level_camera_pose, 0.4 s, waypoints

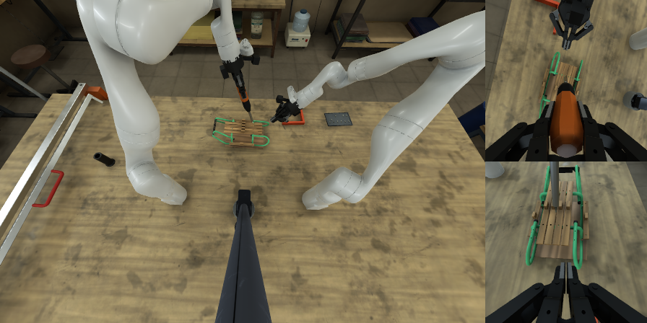R 169 684 550, -63 77 -6, -1 6 100, 2. L -2 505 552, 27 95 -13, 20 -19 -96, 33. Camera 803, 0 91 41, 100 0 0
R542671387437577494499506600002 L499626388527595487520481404033

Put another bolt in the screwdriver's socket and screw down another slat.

R520670382432572487493511599006 L487625384499600498498498400023
